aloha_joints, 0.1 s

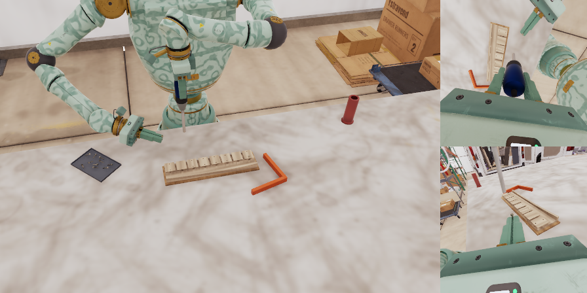R joints 19 62 -57 108 -18 26 -142, 385 -154 841, 40 89 -22, 92 -39 8, 2. L joints 94 0 -77 92 133 -130 48, 406 -66 1039, 0 0 -100, -100 -1 0, 37. Torso joints 319. Base. Camera 1365 -165 1711, -71 16 -69, 22 98 0
[1.639, 0.005, -1.341, 1.604, 2.327, -2.265, 0.837, 0.34, 0.324, 1.080, -0.994, 1.885, -0.308, 0.462, -2.484, 0.02, 0.319, 0.000, 0.000, 0.000]

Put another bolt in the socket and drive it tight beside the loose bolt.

[1.640, 0.007, -1.339, 1.608, 2.326, -2.263, 0.838, 0.25, 0.268, 0.941, -0.953, 1.829, -0.227, 0.534, -2.597, 0.00, 0.318, 0.000, 0.000, 0.000]
